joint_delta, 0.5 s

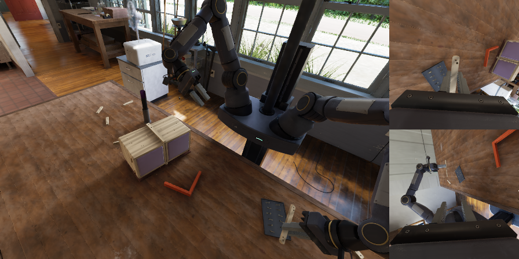R joints 19 12 5 106 37 75 -27, 397 -154 352, 0 85 -53, 0 -53 -85, 36. L joints 33 48 13 72 5 67 -21, 529 318 140, 1 -57 -82, 9 -82 57, 15. Torso joints 536. Base. Camera 900 206 725, -59 -47 -65, -65 76 5

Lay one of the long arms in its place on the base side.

R546687558579737476248500 L547455615650629477466485 B500500500
